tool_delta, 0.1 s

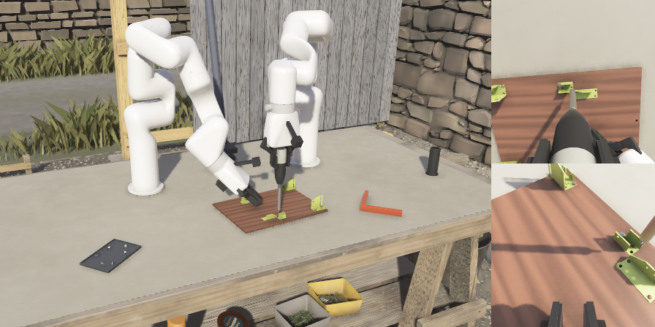R 32 717 1561, 70 71 -6, -9 0 -100, 16. L 110 556 1486, 0 100 0, -91 -1 -42, 34. Camera 765, 0 36 93, 100 -1 0

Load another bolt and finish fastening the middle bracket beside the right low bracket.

R497500503 L500499503500500500486
